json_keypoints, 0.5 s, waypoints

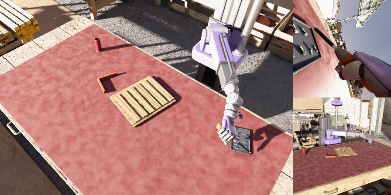R 727 425 50, 67 -16 -73, 63 65 43, 0, tips 36 65 102, 19 32 74, 5 29 74, -8 26 69, -20 27 70. Base. Camera 1391 502 1092, -48 -41 -77, -64 77 0
{"arm": {"points": [646.4, 445.1, 137.5, 720.3, 418.9, 46.1, 732.9, 431.8, 54.8], "thumb": [36.1, 65.3, 102.0], "index": [18.7, 31.5, 73.5], "middle": [5.4, 29.3, 73.9], "ring": [-8.2, 25.7, 69.5], "little": [-20.1, 27.1, 70.0]}, "base": [0.0, 0.0, 0.000]}

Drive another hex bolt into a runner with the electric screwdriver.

{"arm": {"points": [653.4, 491.7, 160.4, 698.6, 435.5, 64.0, 714.7, 447.0, 66.9], "thumb": [34.4, 71.4, 98.9], "index": [19.1, 30.5, 60.5], "middle": [5.5, 29.7, 72.1], "ring": [-8.2, 28.7, 50.7], "little": [-17.2, 27.1, 50.0]}, "base": [0.4, 0.5, 0.000]}
